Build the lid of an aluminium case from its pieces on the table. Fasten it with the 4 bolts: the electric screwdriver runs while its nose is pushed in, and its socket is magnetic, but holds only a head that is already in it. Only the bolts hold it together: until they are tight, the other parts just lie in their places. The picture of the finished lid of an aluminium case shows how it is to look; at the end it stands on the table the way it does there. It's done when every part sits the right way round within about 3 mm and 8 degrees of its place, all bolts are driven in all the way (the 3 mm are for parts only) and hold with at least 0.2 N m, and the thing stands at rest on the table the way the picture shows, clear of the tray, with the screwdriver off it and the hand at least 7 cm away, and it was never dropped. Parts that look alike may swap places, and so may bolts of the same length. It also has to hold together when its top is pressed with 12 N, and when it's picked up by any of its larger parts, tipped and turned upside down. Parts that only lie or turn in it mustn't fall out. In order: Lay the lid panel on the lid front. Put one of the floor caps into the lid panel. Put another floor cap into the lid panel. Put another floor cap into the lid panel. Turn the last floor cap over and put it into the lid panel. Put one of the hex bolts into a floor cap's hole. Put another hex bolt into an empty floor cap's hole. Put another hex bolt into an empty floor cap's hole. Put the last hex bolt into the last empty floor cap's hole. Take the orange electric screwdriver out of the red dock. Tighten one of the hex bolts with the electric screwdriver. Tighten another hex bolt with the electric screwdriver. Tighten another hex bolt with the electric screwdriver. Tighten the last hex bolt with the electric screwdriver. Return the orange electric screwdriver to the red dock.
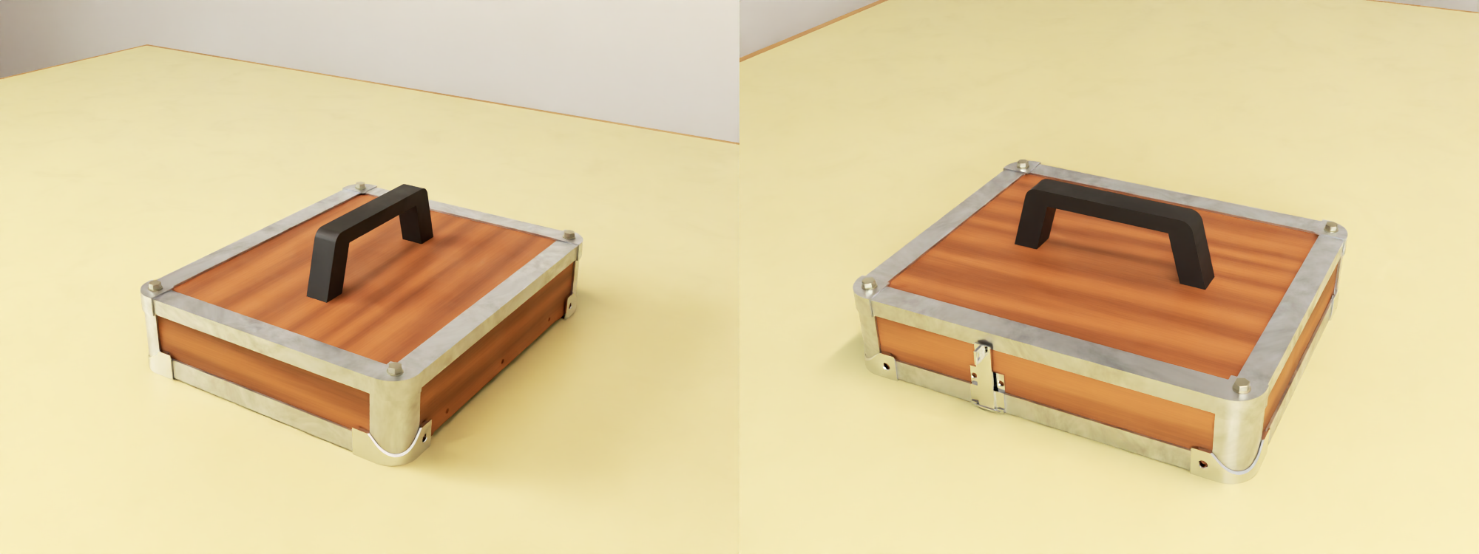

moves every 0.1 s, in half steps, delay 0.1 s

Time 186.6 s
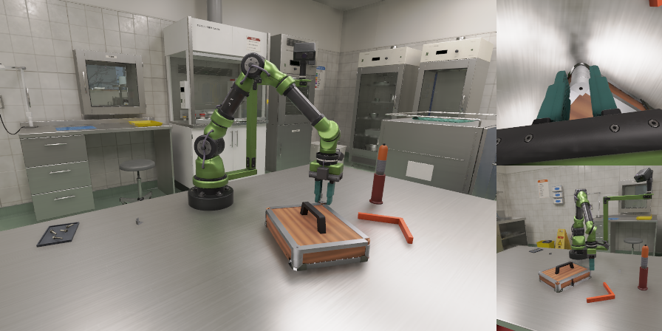C515 R562581454500600500585500447027e504474473

R500500498
R500500498500500500500
hold
hold
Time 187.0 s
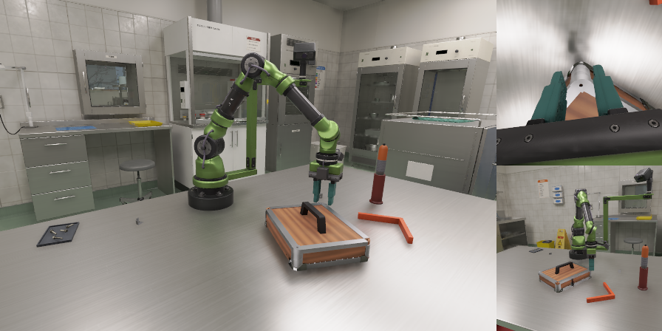C515 R562581453500600499585500447038e504474473

hold
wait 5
Re504500512
hold
hold
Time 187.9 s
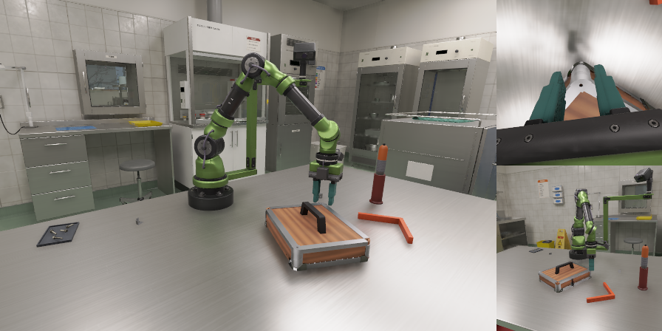C515 R562580454500600499585500447038e505474474

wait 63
R500492500
R500484500500500500468
R502472510500496500500
R506462523500488500500
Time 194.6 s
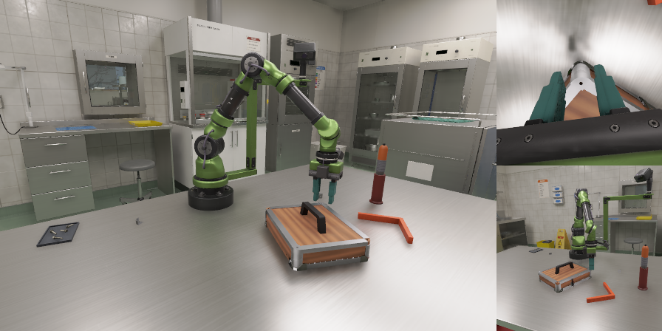C515 R562578454500600499585500447038e503473475

R516464548500472500500
R524476573500458502500
R527492589500450502500
R528508593500448500500
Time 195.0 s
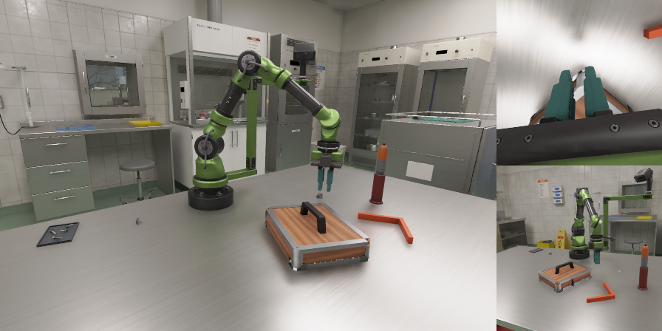C515 R566571466500600499595500469003e502472479

R528522593500450500500
R527534589500452500500
R520544574502462500500
R513550557502472500500
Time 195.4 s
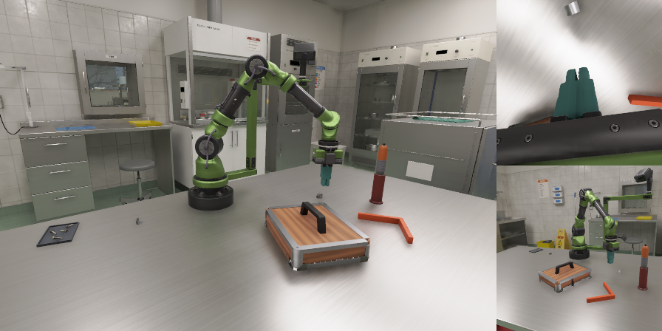C515 R571577486500600499600500506002e509475483

R508542535500484498500
R503530518500494498500
R501516504
R500506500
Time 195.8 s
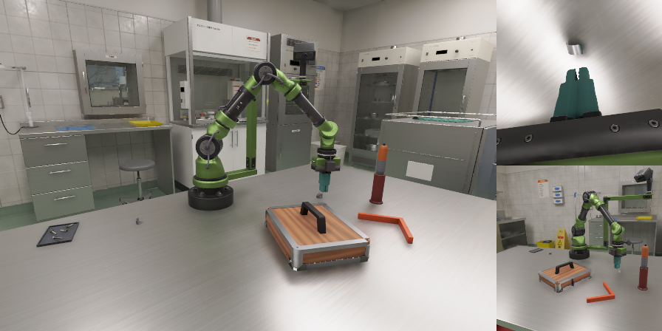C515 R573585492500600499599500516002e513478485

hold
hold
hold
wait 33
R500502502502498502500
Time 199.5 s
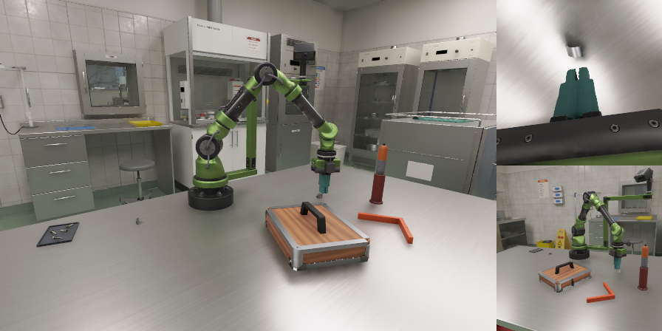C515 R573586492501600499599500516002e513478485

R500510502
R501516504504498499500
R499520504
R499518504
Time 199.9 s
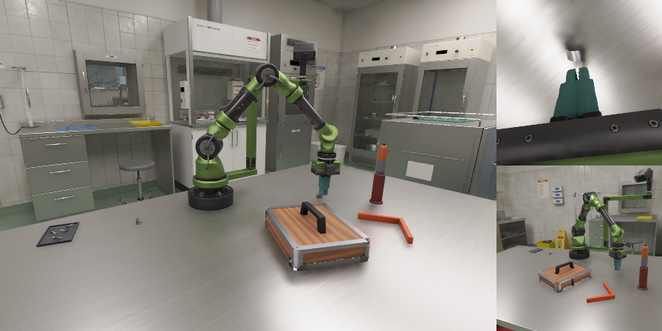C515 R573589493500600502598499517002e515480484

R499512504
R499506504
R499502506
R497500509
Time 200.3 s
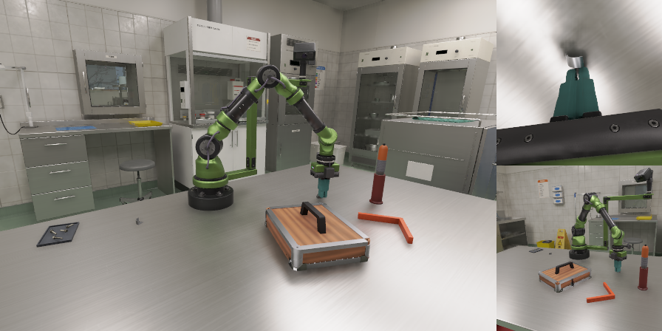C515 R573590494500600502599499517002e516480484

R498498511
R500498510
R499498508
R499496504
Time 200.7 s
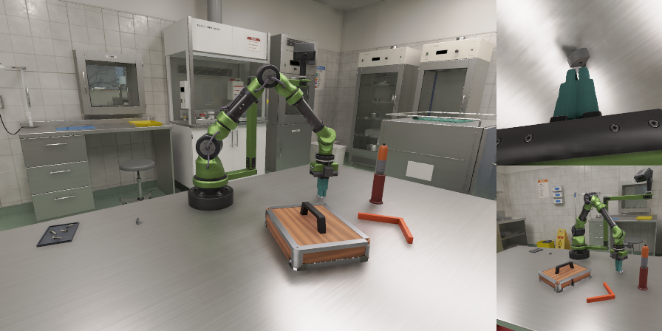C515 R572590496500600502598499517002e515480485

R498492502
R500490500
hold
hold
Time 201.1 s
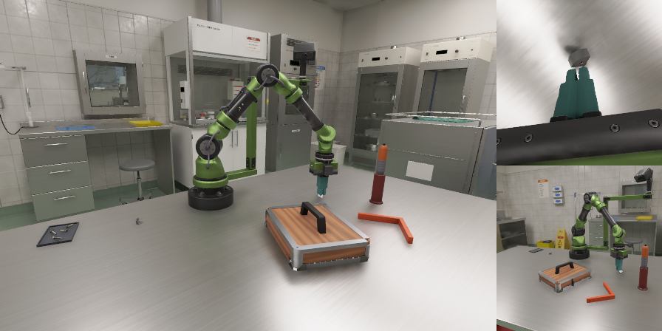C515 R572589496500600502598499517002e515479486

hold
hold
Re500500514
hold
hold
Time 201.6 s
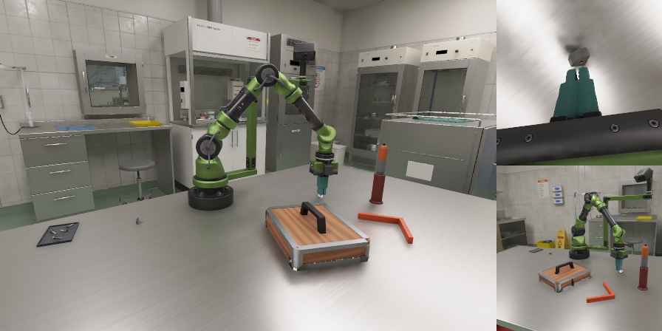C515 R572589496500600502598499517002e514479487

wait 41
R500496500500500502500
R500490502503498504500
R501486504511492506535
R501486508524484512500
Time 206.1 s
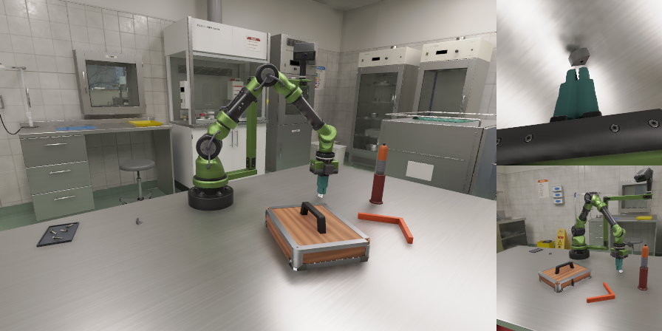C515 R572587497498600504598501519002e515479486

R502490510536476518500
R500494512546470521500
R498496514550468520500
R500496514547472514500
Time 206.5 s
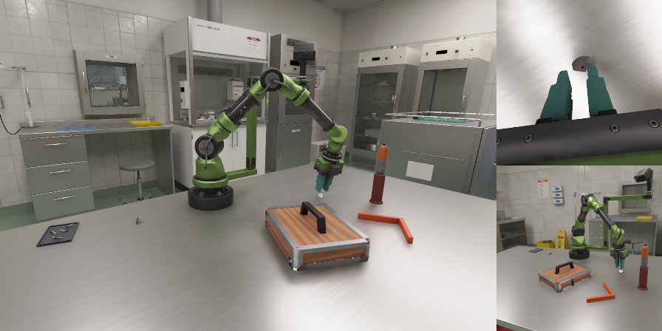C515 R572585499482594530592506538036e521487473

R500500512538478510500
R499504508528486508500
R499504504515492504500
R498502502506496501500
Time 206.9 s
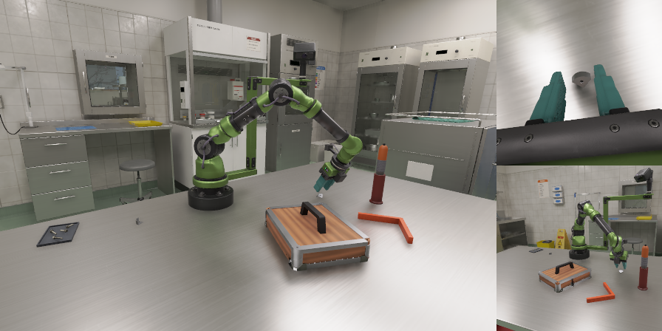C515 R572585501470582549586501552037e526495466

hold
hold
hold
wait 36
R500504500
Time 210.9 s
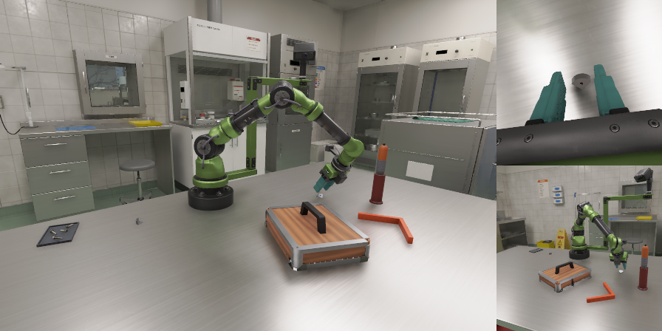C515 R572585502469581550585500553037e526495466

R500510500498502500500
R498516502498504500500
R497520505
R497518507
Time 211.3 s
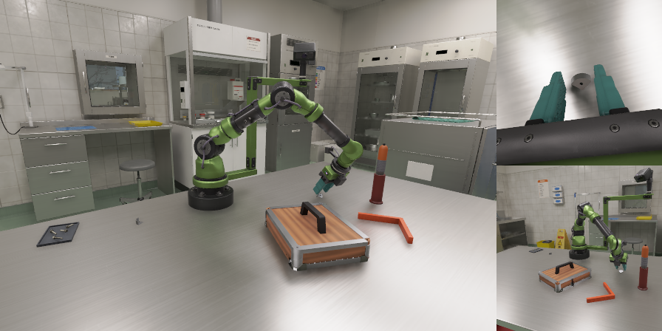C515 R572589502470581550586501551037e527496466

R497514505
R496512503
R498508502
R500504502500500500497
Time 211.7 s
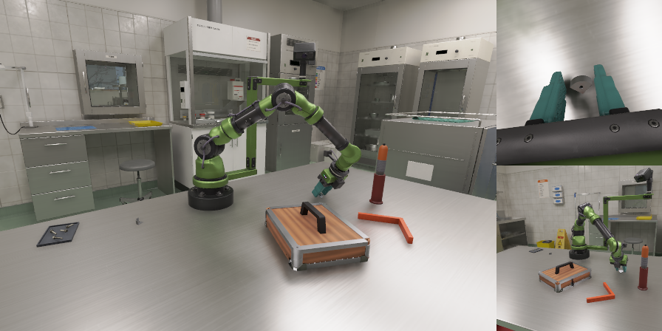C515 R571591503470581550586500551037e527497466

hold
hold
R500500500
hold
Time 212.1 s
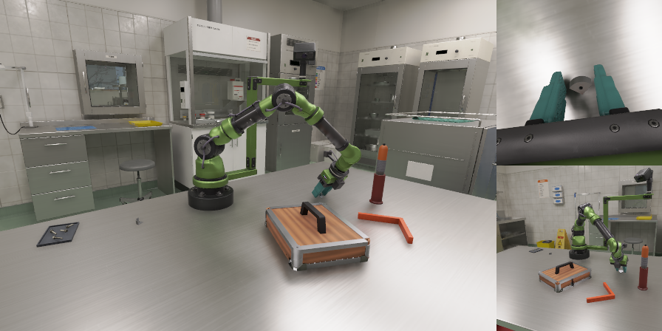C515 R571591503470581550586500551034e527497466

R500500500500500500497
hold
R500500500500500500497
hold
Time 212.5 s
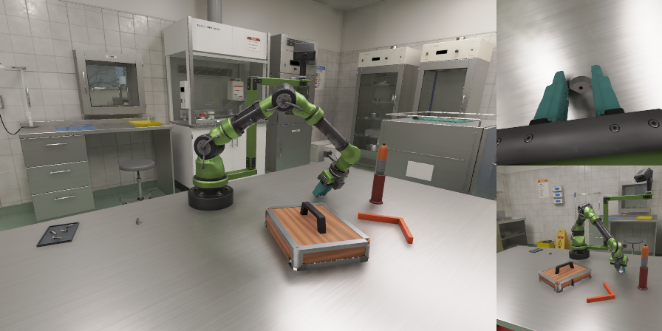C515 R571591503470581550586500551028e527497466

R500500500500500500497
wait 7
Re503496516
hold
hold
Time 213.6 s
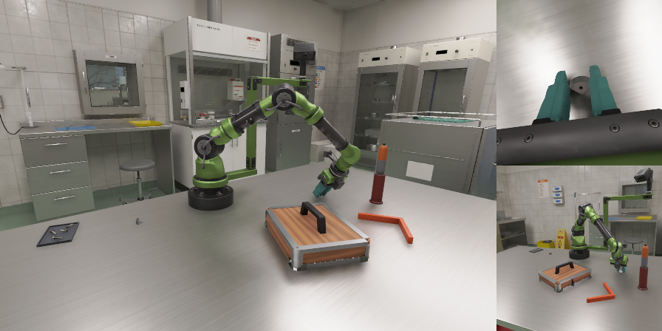C515 R571591503470581550586500551027e528497468

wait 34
R500494500
R500486500
R500470490496506503500
R502454473491514508500
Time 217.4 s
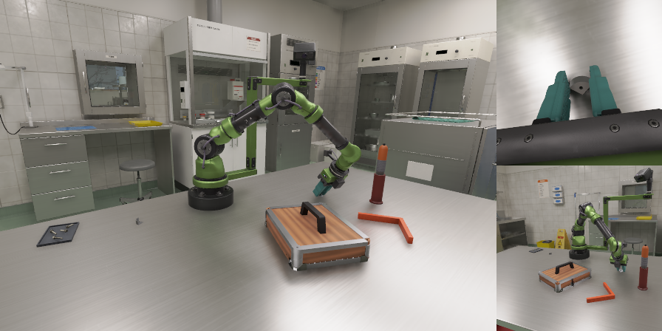C515 R571589503470581550586501551027e526494469

R504448451484526513500
R506450428477540518500
R508456414471550521500
R509464407469556523500
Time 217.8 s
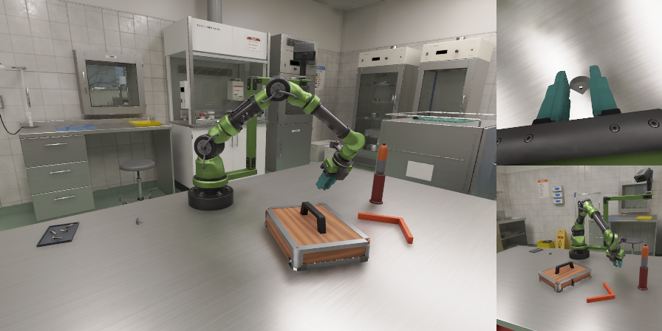C515 R572578490472585545595516527027e521488469

R509472405471558523500
R508476401471560521500
R506480400471560519500
R506482400470562517500
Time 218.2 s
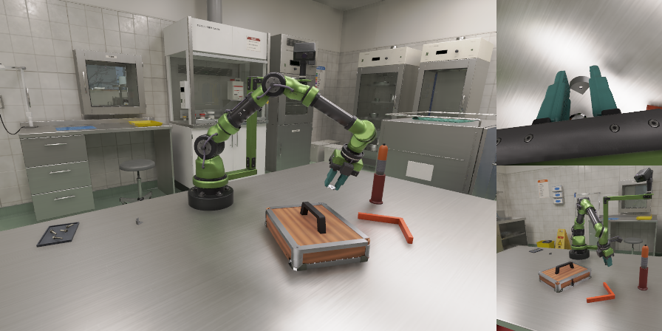C515 R574573472476589538594532485027e520487468

R508486399472564517500
R508490399472564517500
R505494398472564515500
R506496400473566511500
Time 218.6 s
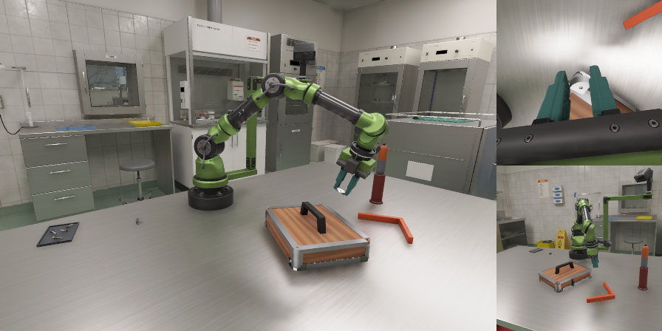C515 R575569447480594528565534432027e522491465

R505496398475566508500
R507498397475568508500
R505502398477568508500
R505506398477568506500
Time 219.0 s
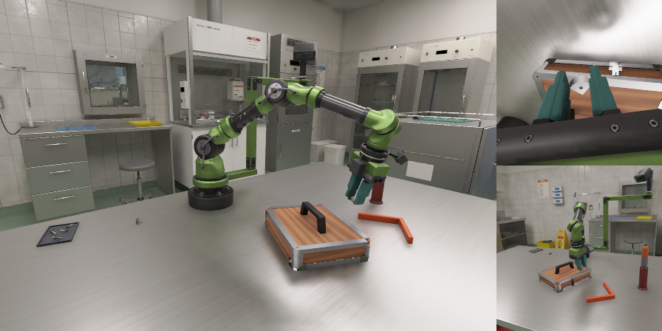C515 R577568425485597519519522404027e525498458

R503510398476570504500
R504518402478570502500
R502526413482564499500
R498532427483554497500
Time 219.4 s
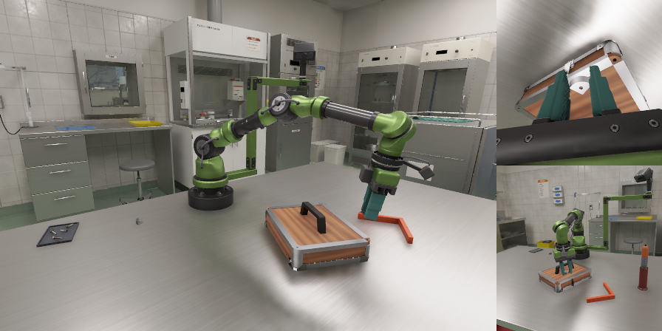C515 R577570405489599510474507404027e527506451

R496532450488538498500
R496528476494518499500
R497518492498506498500
hold
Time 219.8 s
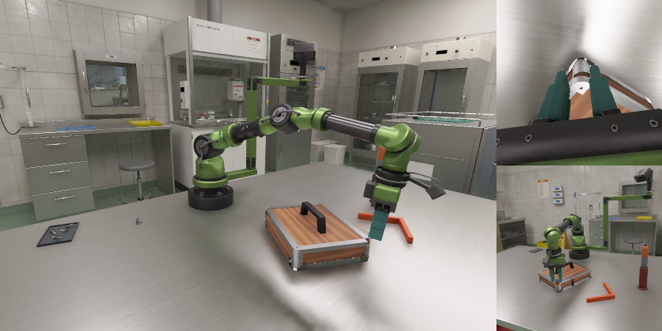C515 R576577394492600505447500415027e527513447

hold
R500500500
hold
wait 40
R498504500500502500500
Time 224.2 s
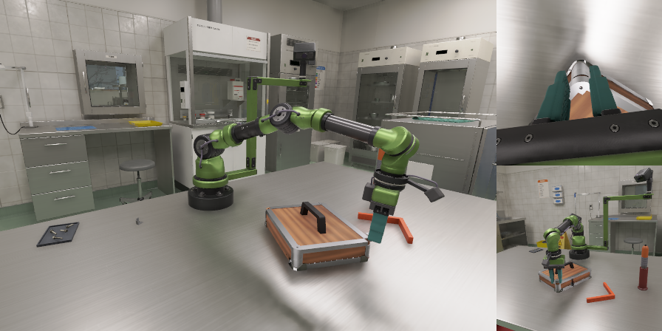C515 R576578394493600504446500416027e527512447

R498508502498504502500
R498508502
R498508502
R498508500
